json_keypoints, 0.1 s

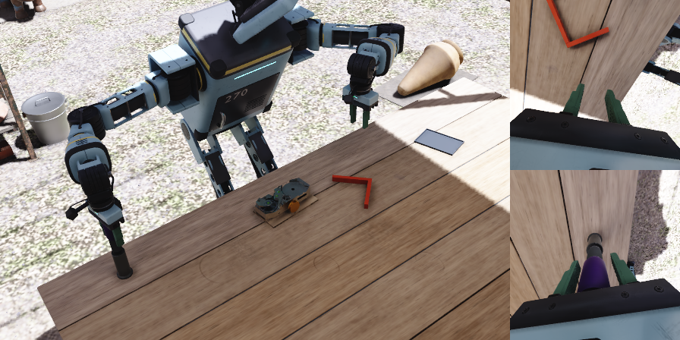R 415 -671 153, 0 1 -100, -99 -17 0, 56. L 472 198 182, 0 0 -100, -99 -16 0, 39. Base. Camera 1669 -934 1288, -68 40 -62, 56 82 -8
{"right": {"points": [414.5, -671.9, 272.8, 452.5, -664.8, 152.9, 377.2, -677.7, 152.7]}, "left": {"points": [472.5, 198.4, 301.8, 442.8, 193.7, 181.9, 501.3, 203.1, 181.7]}, "base": [0.0, 0.0, 0.000]}

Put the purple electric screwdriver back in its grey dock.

{"right": {"points": [415.1, -672.2, 274.1, 453.1, -665.1, 154.2, 377.7, -678.0, 154.0]}, "left": {"points": [472.6, 198.2, 301.7, 442.9, 193.5, 181.9, 501.4, 202.9, 181.6]}}
